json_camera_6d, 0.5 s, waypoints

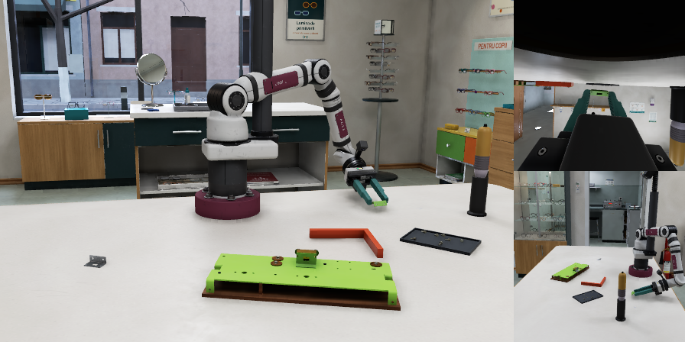R 318 75 1404, 20 51 -83, 98 -8 19, 35. Camera 385, 1 -98 -20
{"arm": {"position": [0.318, 0.075, 1.404], "rotation": [-0.036, 0.855, 0.517, 0.978, -0.076, 0.194], "gripper": 0.035}}

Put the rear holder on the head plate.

{"arm": {"position": [0.319, 0.064, 1.400], "rotation": [0.473, 0.686, 0.553, 0.869, -0.466, -0.165], "gripper": 0.000}}
